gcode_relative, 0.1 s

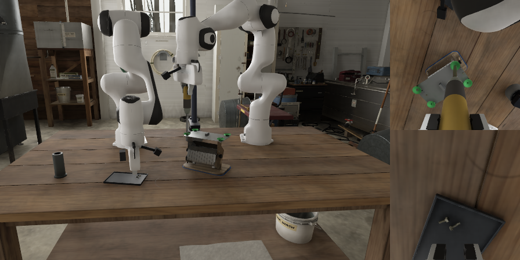R 494 -282 41, 0 0 -100, 98 17 0, 19. L 387 -66 335, 0 0 -100, -93 -38 0, 32. Camera 1491 -138 473, -96 9 -27, 9 100 1

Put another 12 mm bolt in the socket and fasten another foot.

T2 G91 G1 X0.0 Y0.1 Z-0.9 A0.0 B0.0 C0.0 S0.8
